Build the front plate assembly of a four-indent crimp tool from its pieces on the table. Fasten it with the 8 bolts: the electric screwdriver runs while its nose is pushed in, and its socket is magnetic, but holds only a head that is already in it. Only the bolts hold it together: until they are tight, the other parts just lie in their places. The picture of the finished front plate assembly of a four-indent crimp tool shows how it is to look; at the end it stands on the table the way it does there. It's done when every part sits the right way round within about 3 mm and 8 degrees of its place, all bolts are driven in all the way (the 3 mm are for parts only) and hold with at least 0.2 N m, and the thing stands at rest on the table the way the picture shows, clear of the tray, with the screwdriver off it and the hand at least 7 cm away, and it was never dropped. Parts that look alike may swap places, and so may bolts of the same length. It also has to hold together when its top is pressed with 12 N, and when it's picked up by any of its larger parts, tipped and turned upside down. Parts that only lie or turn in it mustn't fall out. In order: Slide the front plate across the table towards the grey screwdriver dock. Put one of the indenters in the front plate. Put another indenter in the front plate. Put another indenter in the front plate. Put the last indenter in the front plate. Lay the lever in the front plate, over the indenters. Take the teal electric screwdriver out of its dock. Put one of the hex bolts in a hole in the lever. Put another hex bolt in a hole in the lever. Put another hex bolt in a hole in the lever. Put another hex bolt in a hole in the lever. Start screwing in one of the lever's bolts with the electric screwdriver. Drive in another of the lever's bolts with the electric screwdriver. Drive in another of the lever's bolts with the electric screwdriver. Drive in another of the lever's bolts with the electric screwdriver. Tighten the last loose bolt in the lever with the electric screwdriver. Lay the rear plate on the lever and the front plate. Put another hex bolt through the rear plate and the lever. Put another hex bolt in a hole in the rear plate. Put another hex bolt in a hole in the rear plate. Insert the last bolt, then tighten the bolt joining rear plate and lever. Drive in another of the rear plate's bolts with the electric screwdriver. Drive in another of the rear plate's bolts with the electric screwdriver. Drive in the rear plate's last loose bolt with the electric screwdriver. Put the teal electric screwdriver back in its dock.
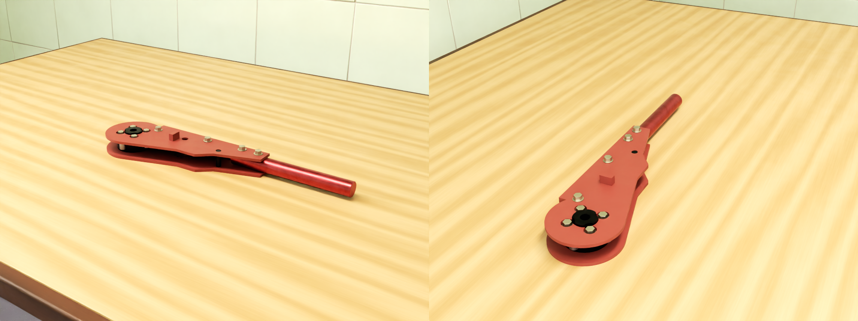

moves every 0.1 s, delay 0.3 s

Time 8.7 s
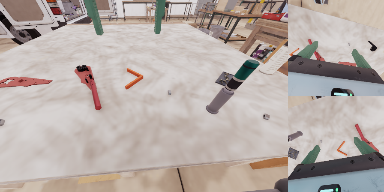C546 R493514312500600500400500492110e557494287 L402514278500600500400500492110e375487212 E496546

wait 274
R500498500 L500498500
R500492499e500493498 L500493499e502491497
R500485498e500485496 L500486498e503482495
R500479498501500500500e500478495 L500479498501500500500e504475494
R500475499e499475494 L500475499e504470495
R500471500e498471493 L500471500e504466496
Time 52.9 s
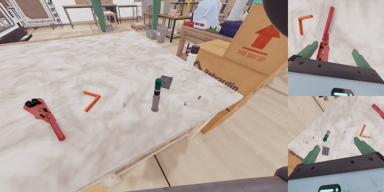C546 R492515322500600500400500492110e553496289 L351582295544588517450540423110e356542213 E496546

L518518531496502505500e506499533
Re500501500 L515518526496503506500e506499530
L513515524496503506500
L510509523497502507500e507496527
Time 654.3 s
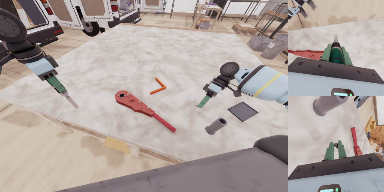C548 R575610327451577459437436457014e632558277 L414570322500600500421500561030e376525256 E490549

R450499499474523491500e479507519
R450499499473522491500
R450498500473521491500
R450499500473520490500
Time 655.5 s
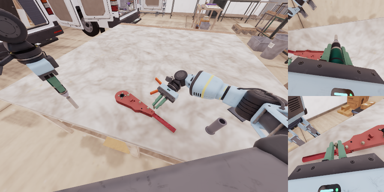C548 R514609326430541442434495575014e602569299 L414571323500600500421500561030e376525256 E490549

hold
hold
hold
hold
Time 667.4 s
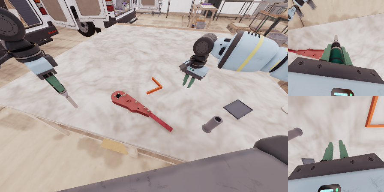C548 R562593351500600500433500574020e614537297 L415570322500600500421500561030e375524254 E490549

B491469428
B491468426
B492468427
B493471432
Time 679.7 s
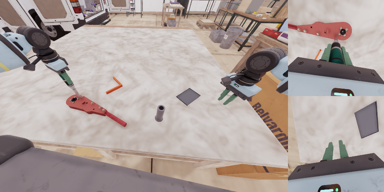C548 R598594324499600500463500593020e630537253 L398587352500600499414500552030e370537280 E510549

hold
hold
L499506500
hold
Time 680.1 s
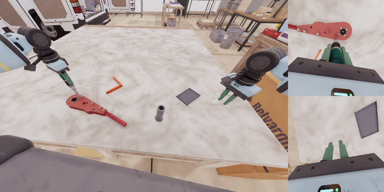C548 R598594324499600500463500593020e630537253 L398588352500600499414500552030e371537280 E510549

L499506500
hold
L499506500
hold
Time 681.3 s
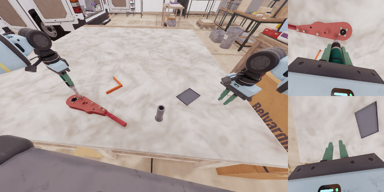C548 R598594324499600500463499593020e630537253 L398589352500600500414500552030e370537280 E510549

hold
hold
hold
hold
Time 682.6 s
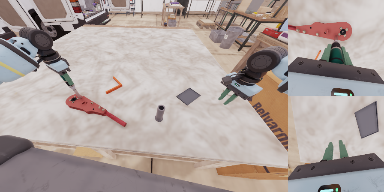C548 R598594324499600500463499593020e630537253 L398588352500600499415500552030e373551282 E510549

hold
hold
hold
hold
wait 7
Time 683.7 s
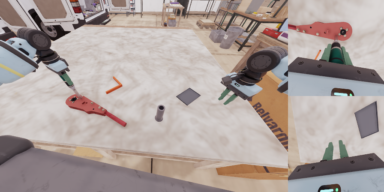C548 R598594324499600500463499593020e630537253 L398588352500600500414500552030e372553282 E510549

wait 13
L500505501
L499498501
L500491500
L501487500
L506483498
L516488492
L526496487e499496498
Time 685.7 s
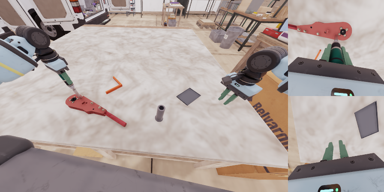C548 R598594323499600500463500593020e631537253 L399586351500600499414501552030e373553282 E510549

L532499485
L533498484500500500500e501497501
L533499484
L529498486e502497503
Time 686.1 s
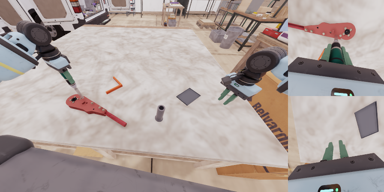C548 R599594324499600500463499593020e630537253 L406583348500600500414500552030e373552283 E510549

L520502490
L510504495e499497500
L504503498
L501500500
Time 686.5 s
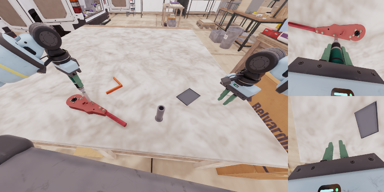C548 R598595324499600500463500593020e630537253 L420583341499600500414499552030e374551284 E510549

hold
hold
hold
hold
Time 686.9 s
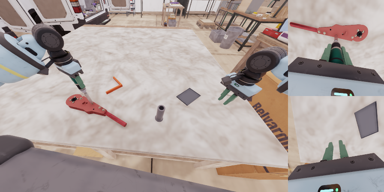C548 R599594324499600500463500593020e630537253 L421584341500600500414500552030e374550284 E510549

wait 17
L500500500
L500503500
L500506500
L500506500
L500507500
hold
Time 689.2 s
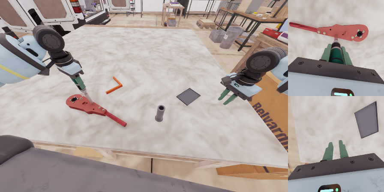C548 R598594324499600500463500593020e630537253 L421585341500600500414500552030e374550284 E510549

hold
L500505500
hold
L500503500
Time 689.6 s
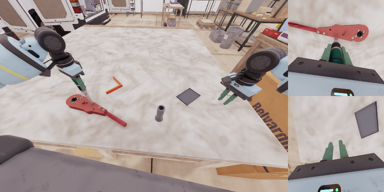C548 R598594324499600500463500593020e630537253 L421586341500600500414500552030e374551284 E510549

L500504500
L500505500
L500505500
L500505500
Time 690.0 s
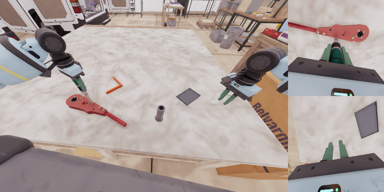C548 R598594324499600500463500593020e630537253 L421587341500600500414500552030e374551284 E510549

L500505500
L500505500
L500506500
hold
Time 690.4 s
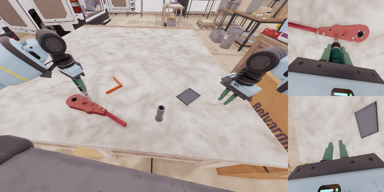C548 R598594324499600500463500593020e630537253 L421587341500600500414500552030e374551283 E510549

hold
L500505500
L500506500
hold
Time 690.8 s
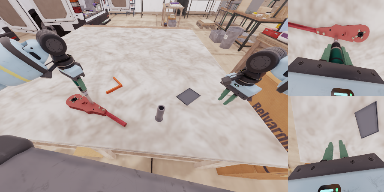C548 R598594324499600500463500593020e630537253 L421588341500600500414500552030e374552283 E510549

hold
L500505500
L500506500
hold
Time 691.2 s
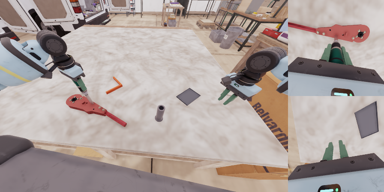C548 R598594324499600500463500593020e630537253 L421588341500600500414500552030e374552283 E510549

hold
L500506500
hold
hold
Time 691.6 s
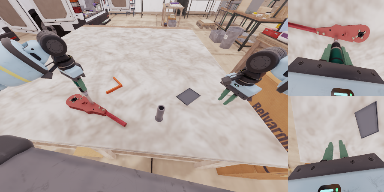C548 R598594324499600500463500593020e630537253 L421588341500600500414500552030e373552283 E510549

hold
L500506500
hold
L500506500500501500500
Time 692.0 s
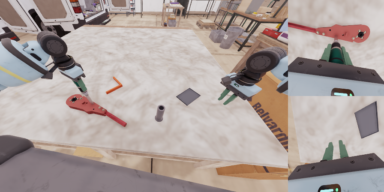C548 R598594324499600500463500593020e630537253 L421589341500600500414500552030e373552283 E510549

hold
hold
hold
hold
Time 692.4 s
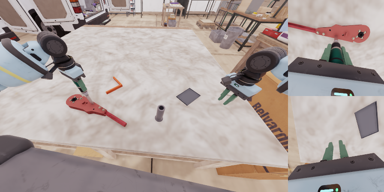C548 R598594324499600500463499593020e630537253 L421589341500600500415500552030e373552283 E510549

hold
Le516547504
hold
hold
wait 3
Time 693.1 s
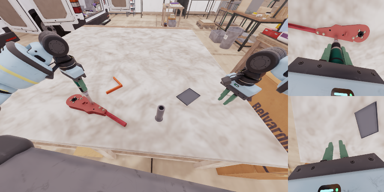C548 R598594324499600500463499593020e630537253 L421589341498600500415499553030e377561285 E510549

hold
hold
hold
hold
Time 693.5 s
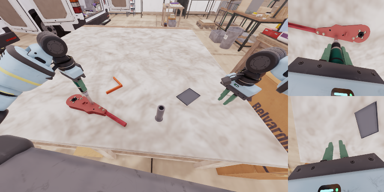C548 R598594324499600500463499593020e630537254 L421589341500600500415500552030e377563284 E510549

hold
hold
hold
hold
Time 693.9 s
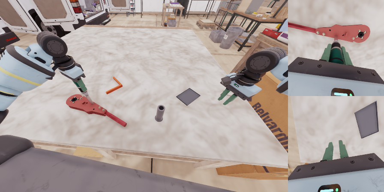C548 R598594324499600500463499593020e630537254 L421589341500600500415500552030e377563284 E510549

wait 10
L500502501
L500495501e497491501
L501488500e496484501
L503484499e497483501
L511484494e498484503
L521492488e499486503
L527496485e501487504
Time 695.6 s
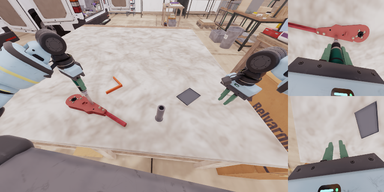C548 R599594324499600500463500593020e630537253 L421587341499600499415500552030e377560284 E510549

L528496484e502486505
L522500486e502490504
L513503492
L506504496e500497500
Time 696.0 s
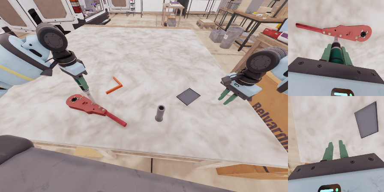C548 R599594324499600500463499593020e630537253 L429582337499600500415499552030e377554286 E510549

hold
hold
L500499500
hold
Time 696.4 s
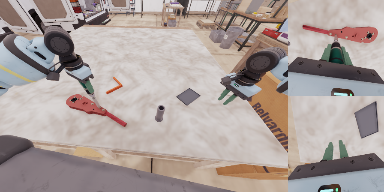C548 R599595324499600500463500593020e630537253 L435584333499600500415500552030e377551287 E510549

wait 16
L500500500
L500503500
L500505500
L500506500
L500506500
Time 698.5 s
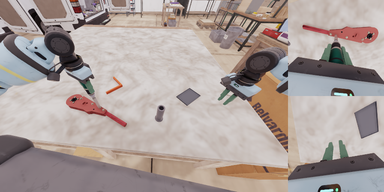C548 R599595324499600500463500593020e630537253 L435584333500600500415500552030e377551287 E510549

L500507500
hold
L500503500
L500503500
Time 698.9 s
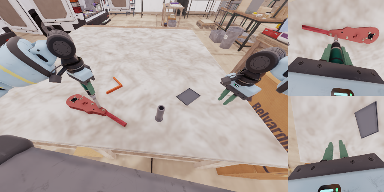C548 R598595324499600500463499593020e630537254 L435586333500600500415500552030e377552287 E510549

L500504500
L500505500
hold
L500505500
hold
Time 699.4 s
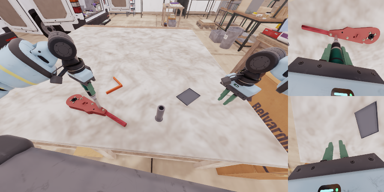C548 R598595324499600500463500593020e630537253 L435587333500600500415500552030e377552287 E510549

L500505500
L500505499
hold
L500505500
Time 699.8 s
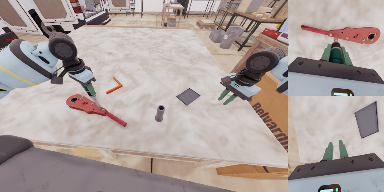C548 R598595324499600500463500593020e630537253 L436588333500600500415500552030e377552287 E510549

L500505500
L500505500
L500506500
hold
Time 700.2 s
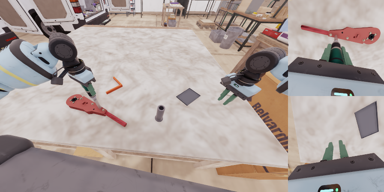C548 R598595324499600500463500593020e630537253 L436588333499600500415499552030e377552287 E510549

hold
L500505500
hold
L500506500
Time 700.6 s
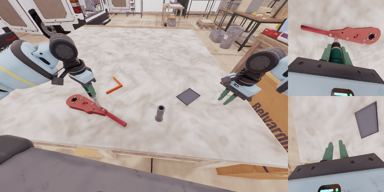C548 R598595324499600500463500593020e630537253 L436588333499600500415499552030e377553287 E510549

hold
hold
hold
L500506500
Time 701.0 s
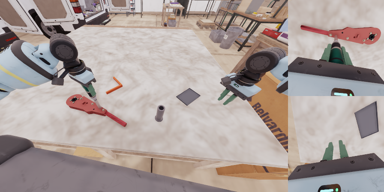C548 R598595324499600500463500593020e630537253 L436589333499600500415499552030e377553287 E510549

hold
hold
hold
L500506500
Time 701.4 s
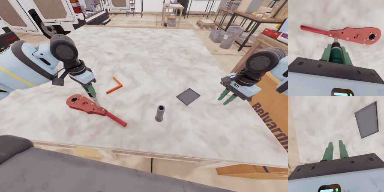C548 R598595324499600500463500593020e630537254 L436589333499600500415499552030e377553287 E510549

hold
hold
hold
hold
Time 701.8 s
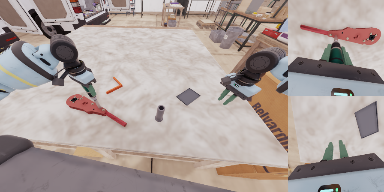C548 R599595324499600500463499593020e630537254 L436589333500600500414500552030e377553287 E510549

hold
Le516548502
hold
hold
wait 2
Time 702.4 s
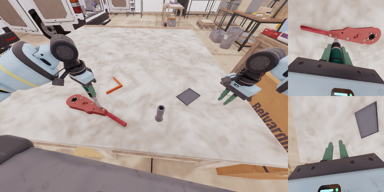C548 R599595324499600500463499593020e630537254 L436589333499600500415499553030e378557288 E510549

hold
hold
hold
hold
